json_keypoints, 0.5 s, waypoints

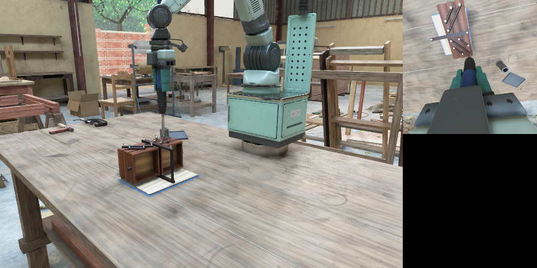R 419 -144 286, 0 0 -100, 2 -100 0, 31. Camera 1030 668 389, -68 -69 -26, -71 70 -1
{"arm": {"points": [418.3, -144.5, 406.0, 418.1, -118.8, 286.1, 419.1, -169.8, 286.0]}}

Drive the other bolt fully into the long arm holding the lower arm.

{"arm": {"points": [425.5, -133.7, 413.3, 425.7, -123.2, 293.3, 426.1, -143.6, 293.2]}}
